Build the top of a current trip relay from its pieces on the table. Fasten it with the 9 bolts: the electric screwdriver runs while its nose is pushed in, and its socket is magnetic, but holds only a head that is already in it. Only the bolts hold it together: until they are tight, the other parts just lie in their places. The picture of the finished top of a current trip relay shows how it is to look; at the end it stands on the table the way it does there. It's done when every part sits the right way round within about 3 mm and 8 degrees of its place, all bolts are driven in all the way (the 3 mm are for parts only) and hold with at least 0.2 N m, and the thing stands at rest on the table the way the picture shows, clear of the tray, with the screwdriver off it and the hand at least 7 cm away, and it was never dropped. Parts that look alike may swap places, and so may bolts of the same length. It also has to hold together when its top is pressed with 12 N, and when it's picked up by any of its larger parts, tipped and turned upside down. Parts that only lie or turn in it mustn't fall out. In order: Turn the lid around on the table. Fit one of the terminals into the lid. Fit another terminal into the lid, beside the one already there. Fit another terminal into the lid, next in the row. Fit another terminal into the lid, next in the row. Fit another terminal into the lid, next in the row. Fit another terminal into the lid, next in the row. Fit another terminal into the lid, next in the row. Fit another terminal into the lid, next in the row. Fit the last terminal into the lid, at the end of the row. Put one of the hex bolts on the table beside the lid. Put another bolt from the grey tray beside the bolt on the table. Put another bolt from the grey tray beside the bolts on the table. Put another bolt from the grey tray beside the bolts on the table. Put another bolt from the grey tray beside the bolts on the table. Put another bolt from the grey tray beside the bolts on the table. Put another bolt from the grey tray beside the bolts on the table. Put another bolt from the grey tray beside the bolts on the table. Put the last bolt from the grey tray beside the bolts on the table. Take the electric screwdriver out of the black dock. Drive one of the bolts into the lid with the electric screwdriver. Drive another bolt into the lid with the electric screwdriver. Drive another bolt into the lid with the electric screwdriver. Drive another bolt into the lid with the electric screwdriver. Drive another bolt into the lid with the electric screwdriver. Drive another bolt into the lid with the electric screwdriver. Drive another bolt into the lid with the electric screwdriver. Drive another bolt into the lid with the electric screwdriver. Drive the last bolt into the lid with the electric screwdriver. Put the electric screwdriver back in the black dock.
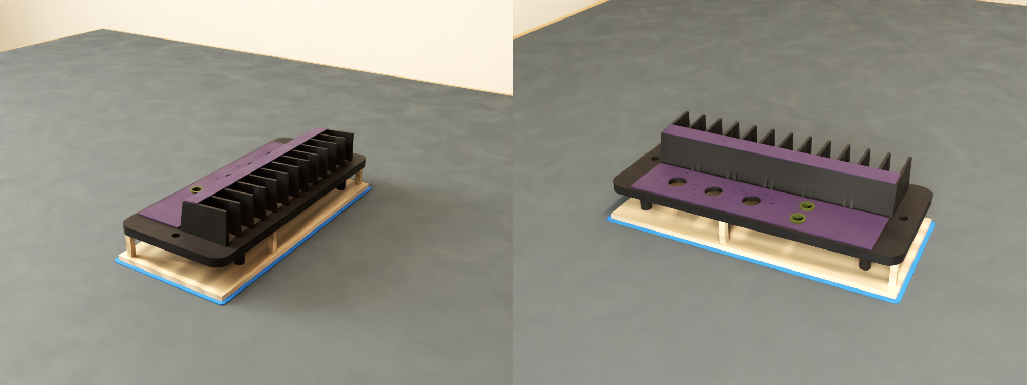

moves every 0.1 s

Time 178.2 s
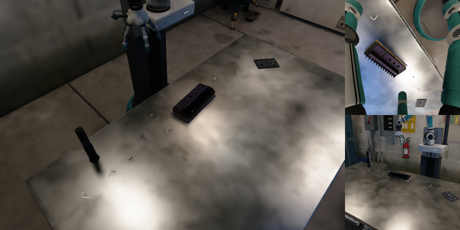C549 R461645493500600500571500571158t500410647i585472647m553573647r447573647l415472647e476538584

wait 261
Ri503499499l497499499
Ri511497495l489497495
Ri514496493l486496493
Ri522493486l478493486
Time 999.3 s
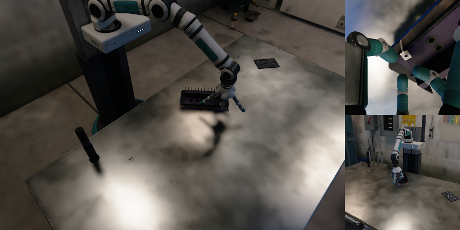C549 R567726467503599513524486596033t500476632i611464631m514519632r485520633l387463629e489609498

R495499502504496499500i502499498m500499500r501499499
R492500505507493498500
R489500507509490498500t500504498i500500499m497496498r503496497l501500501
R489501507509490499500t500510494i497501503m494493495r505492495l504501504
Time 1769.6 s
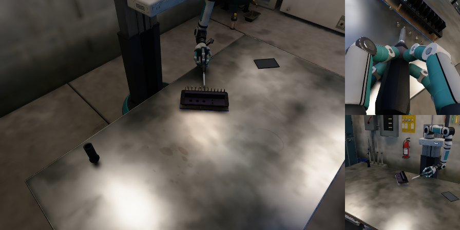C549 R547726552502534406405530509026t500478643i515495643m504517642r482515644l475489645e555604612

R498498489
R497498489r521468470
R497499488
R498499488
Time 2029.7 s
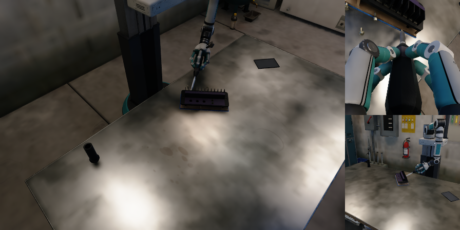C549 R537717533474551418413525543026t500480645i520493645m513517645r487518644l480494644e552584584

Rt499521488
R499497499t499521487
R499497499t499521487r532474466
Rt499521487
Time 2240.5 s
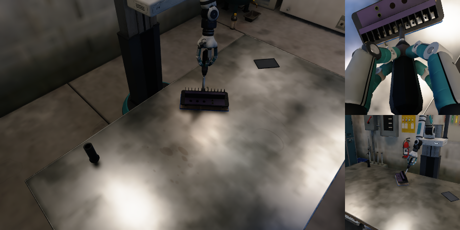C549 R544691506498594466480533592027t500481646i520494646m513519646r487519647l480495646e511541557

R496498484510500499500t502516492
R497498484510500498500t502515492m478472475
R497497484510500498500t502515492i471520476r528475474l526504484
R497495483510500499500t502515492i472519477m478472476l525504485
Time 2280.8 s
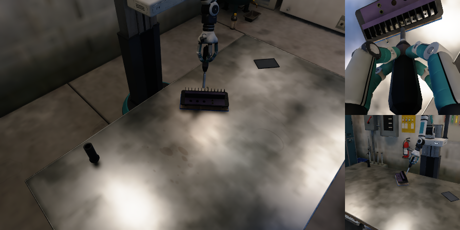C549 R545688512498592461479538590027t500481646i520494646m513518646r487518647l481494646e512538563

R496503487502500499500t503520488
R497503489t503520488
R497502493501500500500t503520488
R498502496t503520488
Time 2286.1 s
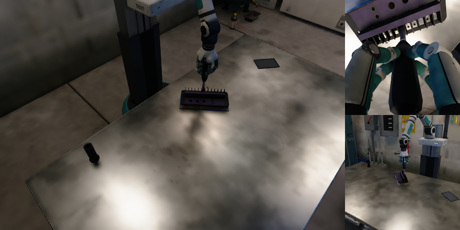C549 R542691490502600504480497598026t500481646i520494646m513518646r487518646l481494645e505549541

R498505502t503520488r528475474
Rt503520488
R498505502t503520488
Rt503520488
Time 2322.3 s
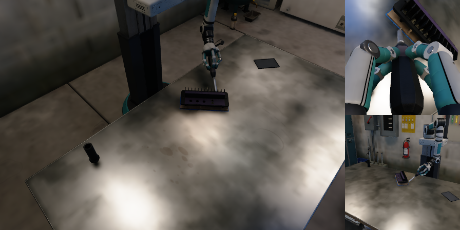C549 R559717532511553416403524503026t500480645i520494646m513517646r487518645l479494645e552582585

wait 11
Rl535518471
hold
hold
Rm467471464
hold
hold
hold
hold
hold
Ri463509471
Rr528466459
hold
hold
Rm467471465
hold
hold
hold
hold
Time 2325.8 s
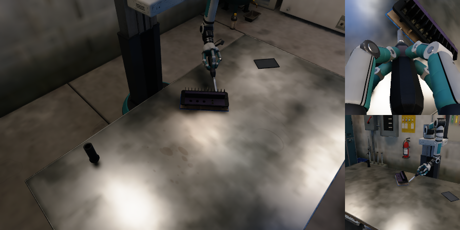C549 R559717532511552416403524503026t500480645i520494646m513517646r487518645l479494645e552582585

hold
Ri463509470
hold
Rl535518471
hold
hold
Rm467471464
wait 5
Rt500522486
hold
hold
Rr527465460
Ri464510470
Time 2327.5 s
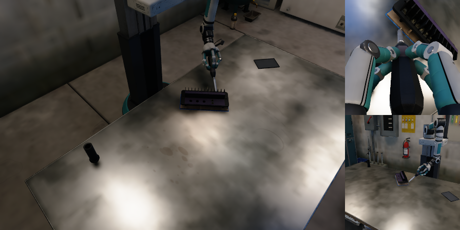C549 R559717532511552416403524503026t500480645i520494646m513517646r487518645l479494645e552582585

hold
Rl535518472
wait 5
Ri463509470
Rl534518472
hold
hold
Rm467471463
hold
hold
Rm467471464
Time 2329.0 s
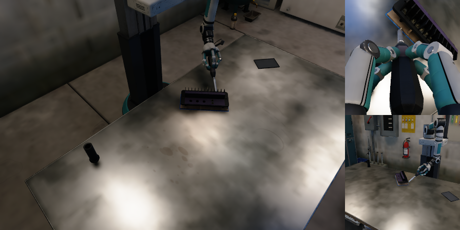C549 R559717532511552416403524503026t500480645i520494646m512517646r487518645l479494645e552582585

hold
hold
Rm467471463
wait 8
Rl534519472
hold
hold
hold
R499497499
hold
R499496499
hold
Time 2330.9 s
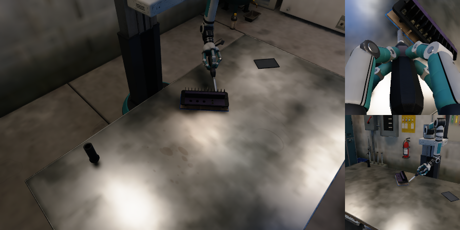C549 R559716532511553416403524503026t500480645i520494646m512517646r487518645l479494645e551581585

hold
Rr528466460
hold
Rm467471464
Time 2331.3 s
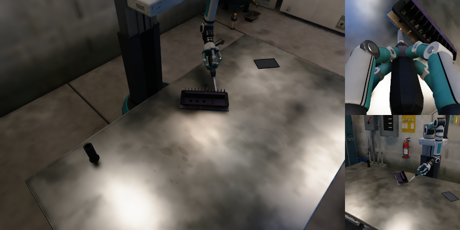C549 R559716532511553416403524503026t500480645i520494646m513517646r487518645l479494645e551581585

hold
hold
hold
hold
hold
hold
Rl534518472
hold
hold
hold
Ri463509469
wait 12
Rm467471463
hold
hold
hold
hold
hold
Ri463510469
hold
hold
hold
hold
hold
hold
Rr527466461l534518473
hold
hold
hold
hold
hold
R498498499
hold
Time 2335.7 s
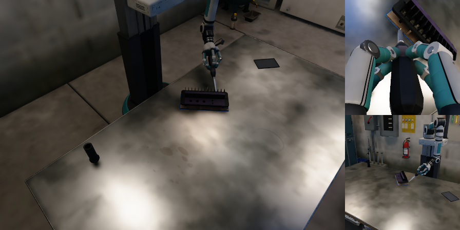C549 R559716532511553416403524503026t500480645i520494646m512517646r487518645l479494645e551581585

R499497498
hold
R499497498
hold
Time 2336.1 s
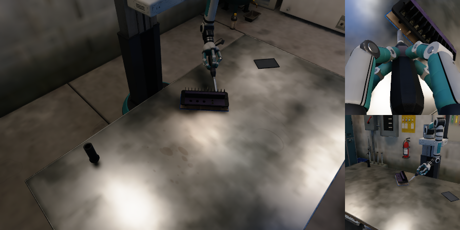C549 R559715531511553416403524503026t500480645i520494646m512517646r487518645l479494645e551580584

Rl533519474
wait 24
Ri463509468
hold
hold
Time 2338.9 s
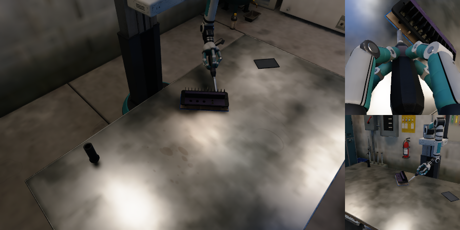C549 R559715531511553416403524503026t500480645i520494646m512517646r487518645l479494645e551580584

Rl533518474
hold
Rm467470462
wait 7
Rr528466462
hold
hold
hold
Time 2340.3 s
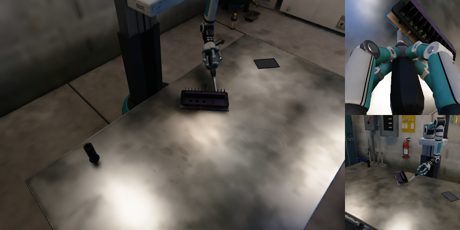C549 R559715531511553416403524503026t500480645i520494646m513517646r487518645l479494645e551580584

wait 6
R498499500
hold
R498499500
hold
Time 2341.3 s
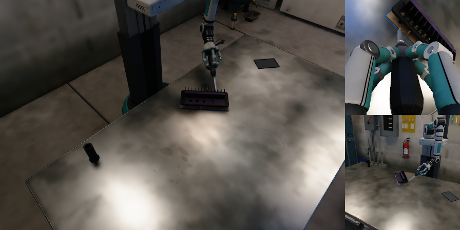C549 R559715532511553416403524503026t500480645i519494645m512517646r487518645l479494645e551580584

Rl534519474
hold
Rl534519473
Rl535519472
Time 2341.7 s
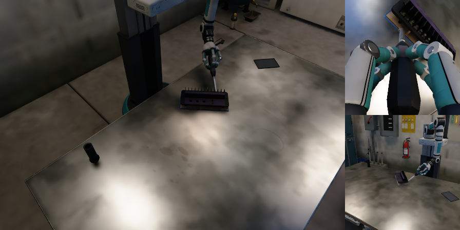C549 R559715532511552416403524503026t500480645i519494645m512517646r487518646l479494646e551580585

Ri464509469m468471463l536519469
Ri464509470
Rt499522486l537520469
Rt499522486m469470464
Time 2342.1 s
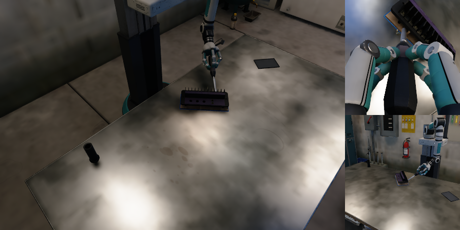C549 R559715531511552415403524503026t500480645i519495645m511518645r486517646l478493646e551581584

Rt499522486i464508470
Rt499522486
Rt499522486
Rt499522486
Rt499522486
Rt499522486
Rt499522486r530467461
Rt499522486
Rt499522486i464507471
Rt499522486l537520468
Rt499522486
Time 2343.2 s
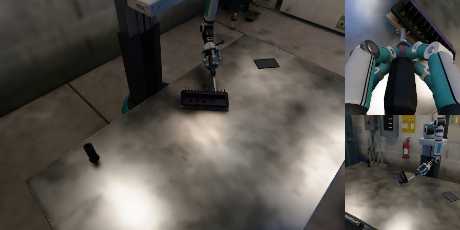C549 R559715531511552415403524503026t500480645i519495645m511518645r486517646l478493646e551581585

Rt499523486m470470465
Rt499523486
Rt499523486
Rt499523486l537520467
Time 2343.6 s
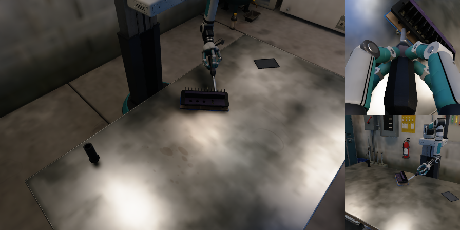C549 R559715531511552415403524503026t500480645i519494645m512517645r486518646l478493646e551581585

Rt499523486
Rt499523486
Rt499523486l537520468
Rt499523486
Rt499523486i464507472
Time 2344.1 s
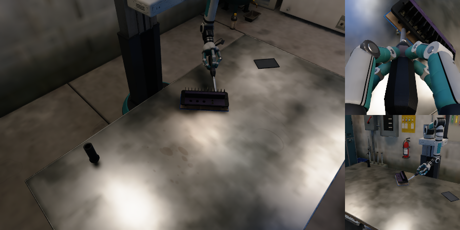C549 R559715531511552415403524503026t500480645i519494645m512517645r487518646l478494646e551581585

Rt499523486l537520467
Rt499523486
Rt499523486l538519467
Rt499523486i464508472
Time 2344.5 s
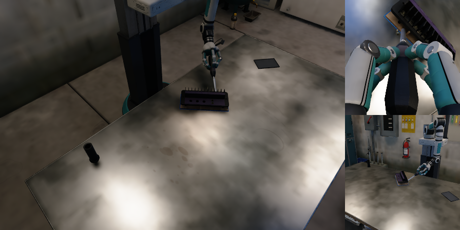C549 R559715531511552415403524503026t500480645i519494645m512517645r487518646l478494646e551581585

Rt499523486m468471465
Rt498523486
Rt498523485
Rt498523485
Rt498523486
Rt498523486
Rt498523486i465509472
Rt498523486
Rt498523485l538518467
Rt498523485m468472465
Rt498523486
Rt498523486
Rt498523485
Rt498523485
Rt498523485
R499498501t498523485
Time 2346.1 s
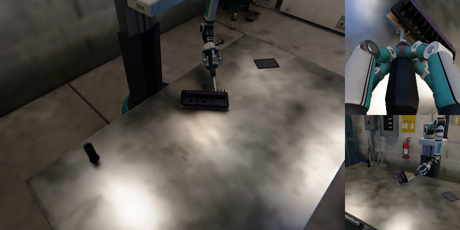C549 R559715531511552415403524503026t500480645i519494645m512517645r487518646l478494646e551581585

R498497503t498523486m468472466
R498497506t498523486
R499497509t498523486r528466461l538518466
R503495511501503500500t498523486i465509473
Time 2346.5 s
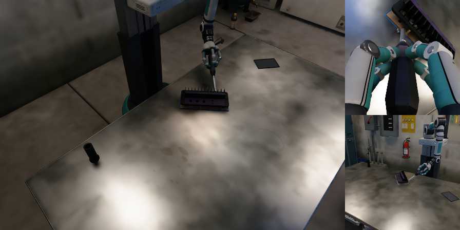C549 R559715533511552415403524503026t500480645i519494645m512517645r487518646l479494646e551580587

R509493512502507500500t498523486
R512492512503510500500t498523486l538518467
R512493511504510500500t498523486
R509493509503507500500t498523486
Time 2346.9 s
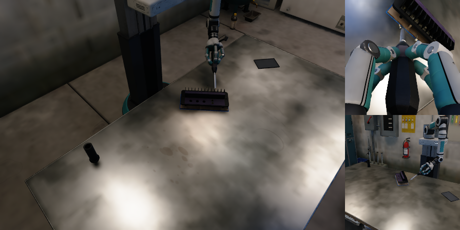C549 R563712539500556417404524516026t500480645i519494645m512517645r487518646l479494646e551576591

R506494506502505500500t498523485
R503495504t498523485
Rt498523486
Rt498523486
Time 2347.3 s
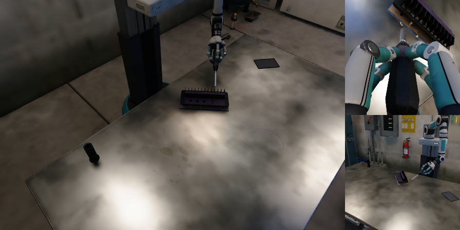C549 R565711541496557418405523520026t500480645i519494645m512517645r487518646l479494646e550575593

R498499500500500499500t498523486
Rt498523485
Rt498523485
Rt498523485
Rt498523485i466509473
Rt498523485
Rt498523485
Rt498523485l538517466
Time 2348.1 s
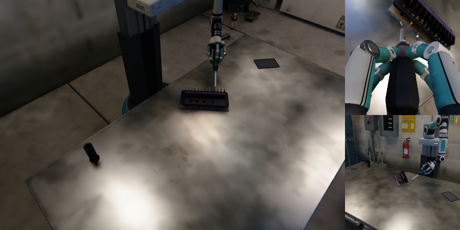C549 R565711541497557418405524520026t500480645i519494645m512517645r487518646l479494646e550575593

Rt498523485
Rt498523485
Rt498523485
Rt498523485l538518466
Rt498523485
Rt498523485
Rt498523486i466509474l538518467
Rt498523486
Rt498523485
Rt498523485l538518466
Rt498523485
Rt498523486m467472467
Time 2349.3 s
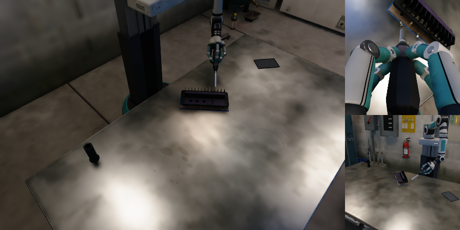C549 R565711541497557418405524520026t500480645i519494645m512517645r487518646l479493645e550575593

Rt498523486
Rt498523485
Rt498523486m467472466
Rt498523486
Rt498523486
Rt498523486
Rt498523486
Rt498523486
Rt498523486
Rt498523486
Rt498523486
Rt498523485
Rt498523485
Rt498523485r527465461
Rt498523485
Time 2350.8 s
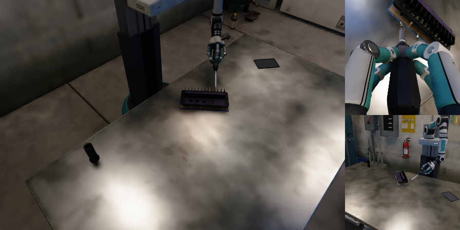C549 R565711541497557418405524520026t500480645i519494645m512517646r487518646l479493645e550575593

Rt498523485
Rt498523486r528466461l537518468
Rt498523486
Rt498523486
Rt498523486l537519467
Rt498523486
Rt498523485i466508474m468471466
Rt498523485
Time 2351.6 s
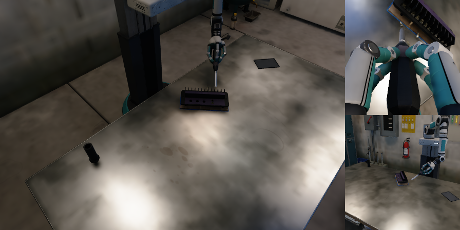C549 R565711541497557418405524520026t500480645i519495645m512518646r487518646l479493645e550575593

R498498498t498523485
R497499495t498523486i466508475
R496500492t498523486
R496502489t498523486
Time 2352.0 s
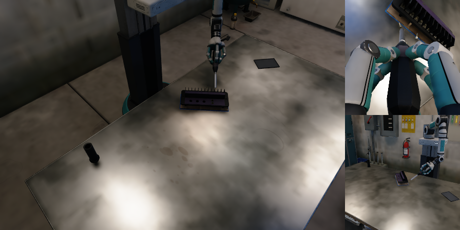C549 R564712538497557418405524520026t500480645i519495645m512518646r487518646l479494645e550575591

R496502488t498523485
R496501487t498523485
R495501488500500500500t498523486
R494502488t498523486i466507475
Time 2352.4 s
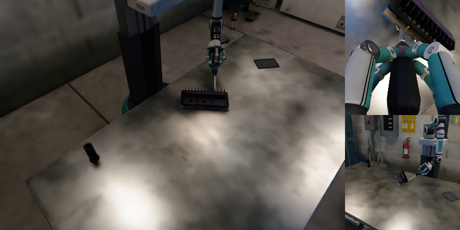C549 R563713532497557418405523520026t500480645i519495645m512518646r487518646l479494645e550576586

R495504491t498523486
R497505494t498523486
R499505497t498523485
R500505499t498523485
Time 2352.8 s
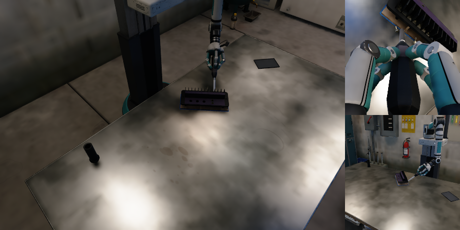C549 R562716530496557418405523520026t500480645i519494645m512518646r487518646l479494645e551579584

R500503500t498523486
R501501501t498523486
R501499502t498523486
R501498503t498523485m469471466l537519466
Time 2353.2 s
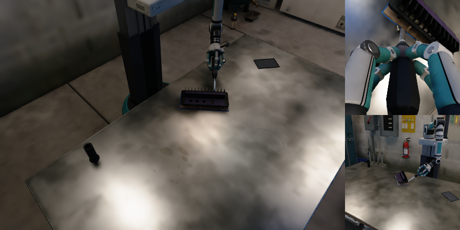C549 R563717530496557418405523520026t500480645i519494645m512518646r487518646l479494645e551580584

R502498503t498523485
R502498503t498523485
R501499502t498523486
R502498501t498523485l538519465
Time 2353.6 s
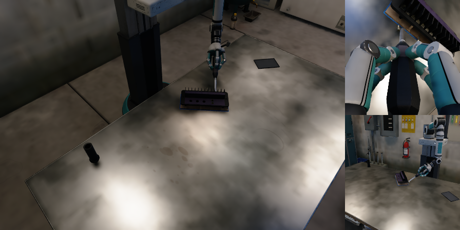C549 R564717531496557418405523520026t500480645i519494645m513517646r487518646l479494645e551580585

R502498501t498523485
R502498502t498523485
R501498503t498523485
R501498503t498523485
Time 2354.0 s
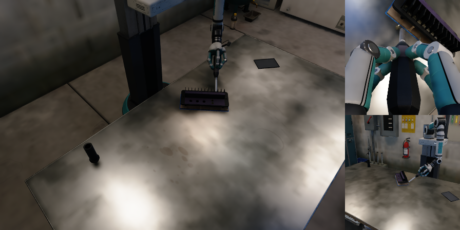C549 R565717532496557418405523521026t500480645i519494645m513517646r487518646l479494645e551580586

Rt498523485
R501498501t498523485m468472466
Rt498523485
R501499501t498523485i467508475
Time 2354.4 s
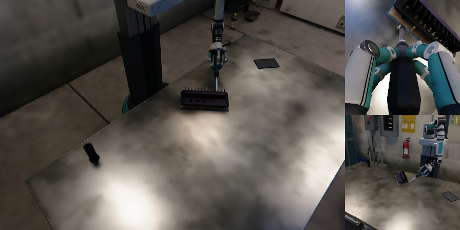C549 R566717533496557418405523520026t500480645i519494645m513517646r487518646l479494645e551580586

R500499501t498523485
Rt498523485
R498498501t498523485
R497498501t498523485
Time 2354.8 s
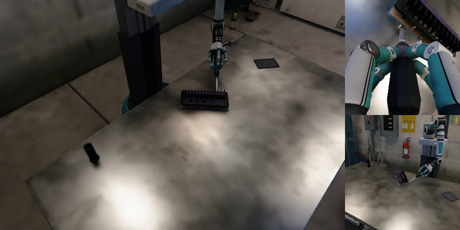C549 R566717533496557418405523520026t500480645i519494645m513517646r487518646l479494645e551581586

R497496500t498523485
R497492500t498523486
R497490500t498523486l537519466
R498490501t498523485
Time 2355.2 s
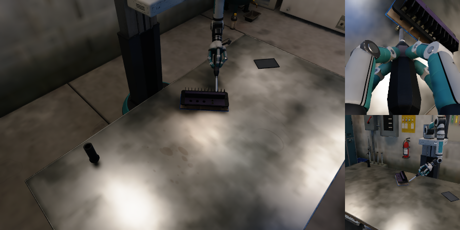C549 R565715533497557418405523520026t500480645i519494645m513517646r487518646l479494645e551578586

R498493501t498523485
Rt498523485
R498498500t498523485
R499498500t498523485
Rt498523486
Rt498523486l538519466
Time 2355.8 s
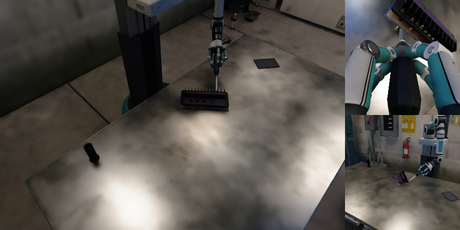C549 R565713533497557418405523520026t500480645i519494645m513517646r487518646l479494645e550577587

R501499504499501500500t498523486
R504500508t498523486r527465461
R508501511499502499500t498523486i467509476
R510502513498502499500t498523485
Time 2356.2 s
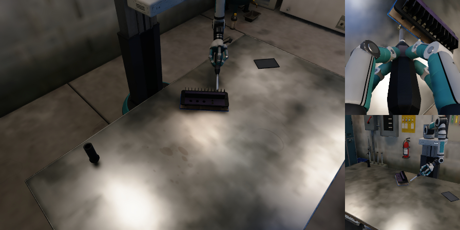C549 R568714537495556417406524522026t500480645i519494645m513517646r487518646l479494645e551578589

R510502513498502499500t498523485l537519466
R508501512498501499500t498523485
R504500507499501499500t498523485
R500499503t498523485
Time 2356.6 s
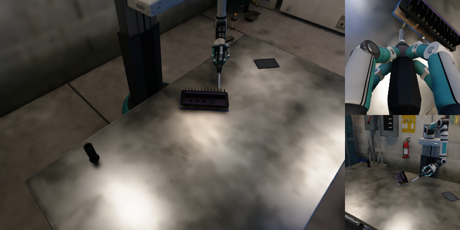C549 R571715541494554416406526524026t500480645i520494645m513517646r487518646l479494645e552581594

R499498500t498523485
Rt498523485
Rt498523485
Rt498523485
Rt498523485
Rt498523485
Rt498523485
Rt498523485
Rt498523485
Rt498523485
Rt498523486
Rt498523486
Rt498523486
Rt498523485
Rt498523485
Rt498523485
Rt498523485
Rt498523486
Rt498523486
Rt498523486
Rt498523486
Rt498523485
Rt498523485
Rt498523485
Rt498523486m467472466
Rt498523486
Rt498523486
Rt498523485r527465461
Rt498523486
Rt498523486l537518467
